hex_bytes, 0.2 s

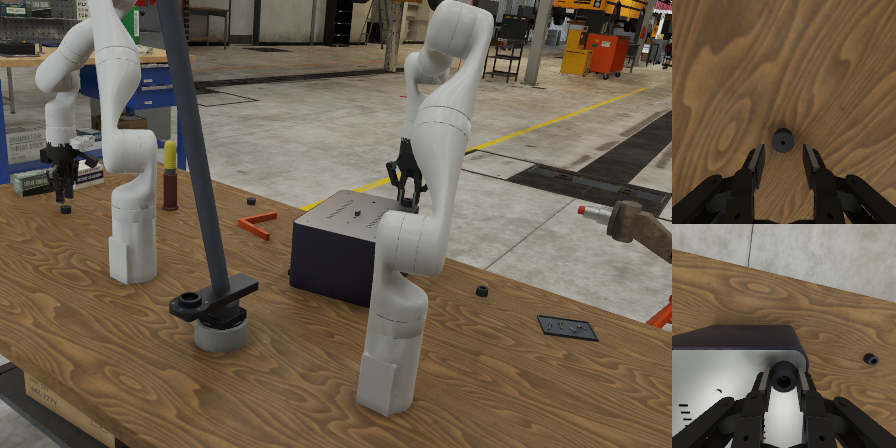R 224 441 1434, 0 100 0, 92 0 -38, 27. L -694 569 1582, 0 100 0, -7 0 -100, 42. Camera 627, 3 35 94, 100 -10 0

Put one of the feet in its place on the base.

7FB7FB80B80080080081D800800800800800800819
